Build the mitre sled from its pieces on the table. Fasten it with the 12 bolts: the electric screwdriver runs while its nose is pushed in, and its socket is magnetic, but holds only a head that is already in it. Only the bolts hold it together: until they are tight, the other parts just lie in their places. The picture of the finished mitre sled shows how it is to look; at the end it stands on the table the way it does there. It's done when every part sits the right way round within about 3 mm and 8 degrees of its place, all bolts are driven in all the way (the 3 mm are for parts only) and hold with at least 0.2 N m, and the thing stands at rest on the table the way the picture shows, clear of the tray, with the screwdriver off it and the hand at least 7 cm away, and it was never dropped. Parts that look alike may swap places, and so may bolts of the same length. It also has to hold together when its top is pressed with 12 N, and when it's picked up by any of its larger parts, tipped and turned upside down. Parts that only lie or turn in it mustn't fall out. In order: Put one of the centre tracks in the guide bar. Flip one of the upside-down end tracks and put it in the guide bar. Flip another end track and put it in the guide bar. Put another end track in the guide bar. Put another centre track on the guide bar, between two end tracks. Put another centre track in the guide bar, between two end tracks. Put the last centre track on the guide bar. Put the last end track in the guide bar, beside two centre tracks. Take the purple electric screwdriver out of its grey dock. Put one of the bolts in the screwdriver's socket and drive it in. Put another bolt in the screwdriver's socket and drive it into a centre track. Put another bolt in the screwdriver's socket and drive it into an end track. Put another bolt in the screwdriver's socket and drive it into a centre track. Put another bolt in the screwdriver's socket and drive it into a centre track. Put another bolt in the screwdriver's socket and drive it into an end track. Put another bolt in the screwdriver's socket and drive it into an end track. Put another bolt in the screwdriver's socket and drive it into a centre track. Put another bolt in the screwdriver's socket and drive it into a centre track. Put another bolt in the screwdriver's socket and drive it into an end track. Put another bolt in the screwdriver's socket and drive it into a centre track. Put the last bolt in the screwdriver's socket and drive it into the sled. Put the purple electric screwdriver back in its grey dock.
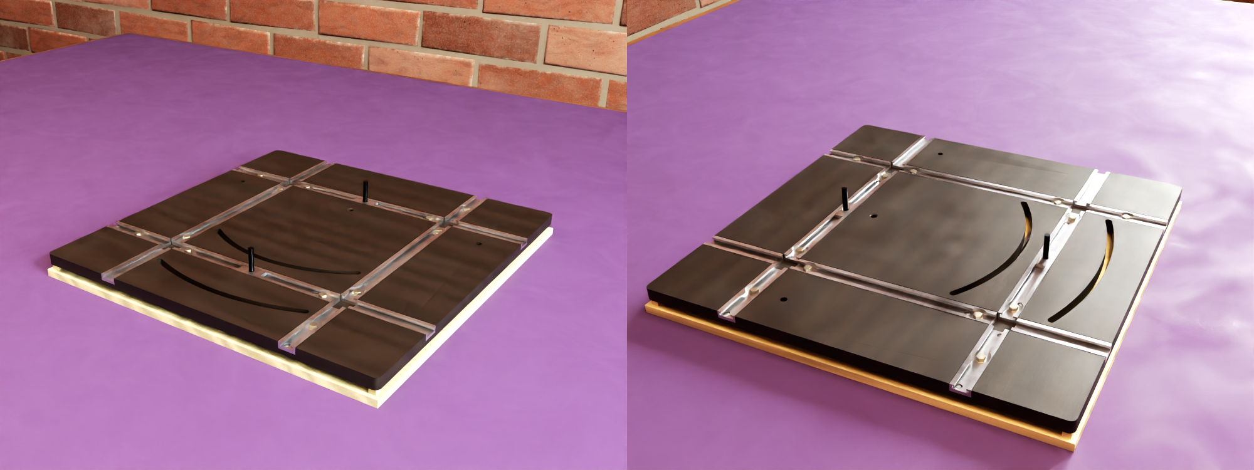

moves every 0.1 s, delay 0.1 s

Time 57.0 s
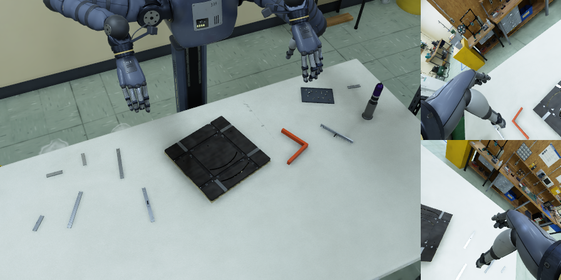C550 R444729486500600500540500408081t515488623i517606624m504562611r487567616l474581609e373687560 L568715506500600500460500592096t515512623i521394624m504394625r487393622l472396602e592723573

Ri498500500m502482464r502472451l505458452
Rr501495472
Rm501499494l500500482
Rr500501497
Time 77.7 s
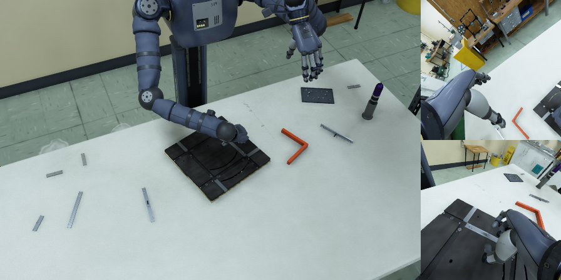C550 R519829524480597511575508566038t515512616i515586620m507544572r490541563l479539557e440774530 L568715506500600500460500592096t515512623i521394624m504394625r487393622l472396602e592723573

R487494491483498497500m500500502e474493495
R488495493485498497500t501496503i500503501
R491496495489499498500t500499501
R495498498493499499500t498499500m500500501
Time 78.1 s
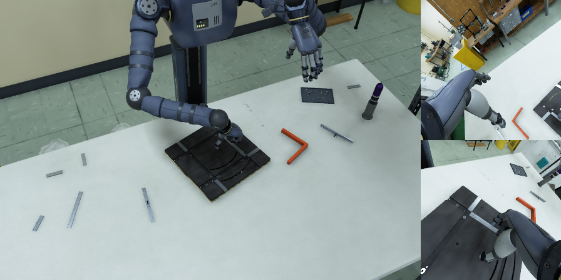C550 R514827520484598489574519565050t517502625i515592625m507544574r490540566l479539559e431771529 L568715506500600500460500592096t515512623i521394624m504394625r487393622l472396602e592723573

R498501499
R499504499499500500500
R499507500
R499509500
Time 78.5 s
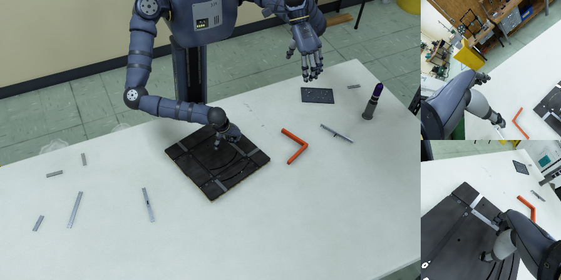C550 R513828520484598486574521564052t515501624i515592625m507544574r490540566l479539559e430772529 L568715506500600500460500592096t515512623i521394624m504394625r487393622l472396602e592723573

R500508500
R500506501
R500504501
R500503500
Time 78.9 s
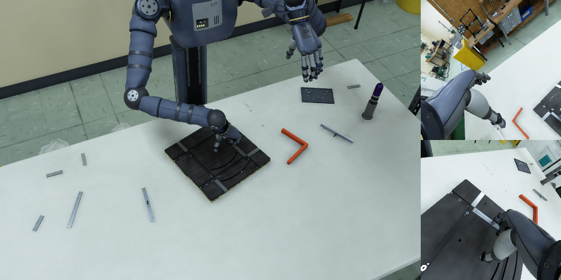C550 R513831520484598486574521564052t515501624i515592625m507544574r490540566l479539559e430773530 L568715506500600500460500592096t515512623i521394624m504394625r487393622l472396602e592723573

hold
hold
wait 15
Ri500501501
Ri501501501
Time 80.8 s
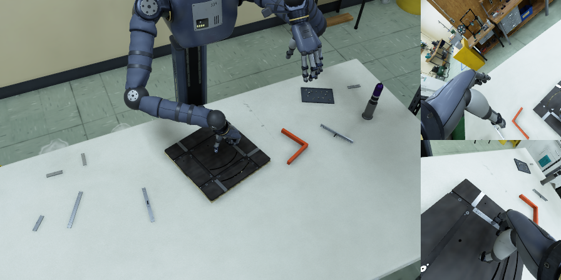C550 R513831520485598487574521564052t515501624i515592625m507544574r490540566l479539559e430773530 L568715506500600500460500592096t515512623i521394624m504394625r487393622l472396602e592723573

hold
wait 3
Ri499500499
hold
hold
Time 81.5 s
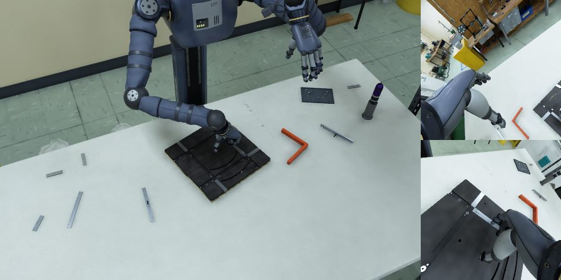C550 R513831520485598487574520564052t515501624i515592626m507544574r490540566l479539559e430773530 L568715506500600500460500592096t515512623i521394624m504394625r487393622l472396602e592723573

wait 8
Ri501501500
hold
hold
hold
Ri500501501
hold
hold
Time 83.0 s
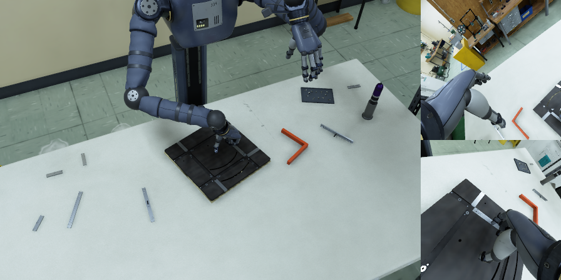C550 R513831520485598487574520564052t515501624i515592626m507544574r490540566l479539559e430773530 L568715506500600500460500592096t515512623i521394624m504394625r487393622l472396602e592723573

hold
R500500499i500501499
R500497499t500502500i500502499
R499492499499502500500t501506496i500495495
R498486499499504500500t501511489i500488486
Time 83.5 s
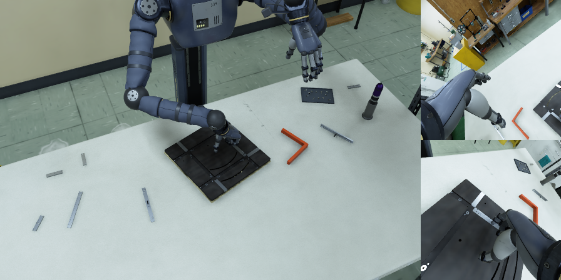C550 R513830520484598486574521564051t515502624i515593625m507544574r490540566l479539559e429772530 L568715506500600500460500592096t515512623i521394624m504394625r487393622l472396602e592723573

R495485500498508499500t501512483i501486483
R492488500498512498500t500509486i501490487
R489493499498515498500t500510492i501490495
R489496499497517497500t500510497i501490499
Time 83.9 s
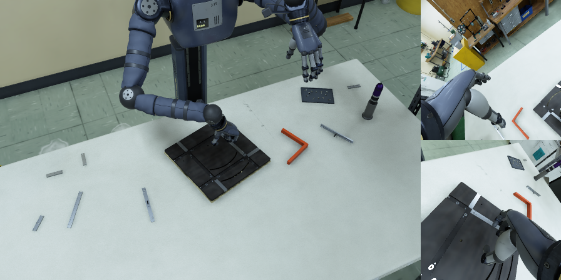C550 R510825519484598486583521553029t516516608i516577608m507544574r490540566l479539559e422771530 L568715506500600500460500592096t515512623i521394624m504394625r487393622l472396602e592723573

R487499500497518497500t501505499i501495499
R486500499498518496500i501495500
R484500498498519495500
R482500499498519495500t500501500
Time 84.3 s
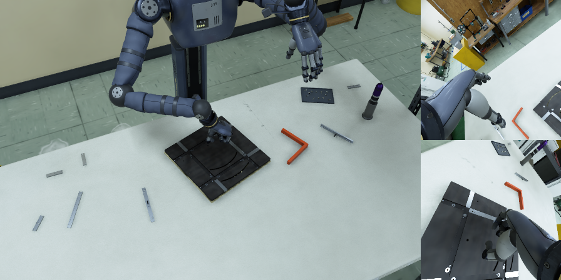C550 R505824519486598487595517527018t517523606i517568608m507544574r490540566l479539559e411772535 L568715506500600500460500592096t515512623i521394624m504394625r487393622l472396602e592723573

R482500499499518495500t500503500i500499500
R481500500499517495500t501504500
R480500500499517495500t500501500i500498499
R480501499499518495500t500503499i500495498m500500497r500501498l500501498
